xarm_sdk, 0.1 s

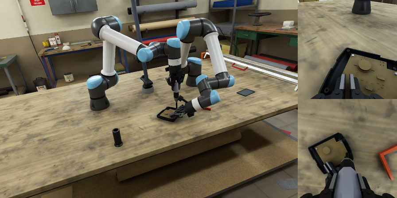R 431 53 192, 0 2 -100, -15 99 2, 32. L 490 0 34, -50 -71 -49, -82 57 1, 6. Camera 1444 -449 684, -85 27 -45, 34 94 -9
right.set_servo_cartesian([431.3, 53.1, 192.4, 179.0, 0.3, -171.1])
right.set_gripper_position(314)
left.set_servo_cartesian([490.1, -0.2, 33.8, 179.2, -60.8, -124.3])
left.set_gripper_position(62)

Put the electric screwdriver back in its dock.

right.set_servo_cartesian([430.9, 52.7, 186.4, 178.9, 0.3, -171.1])
right.set_gripper_position(215)
left.set_servo_cartesian([490.1, -0.3, 28.9, 179.0, -60.2, -124.1])
left.set_gripper_position(80)
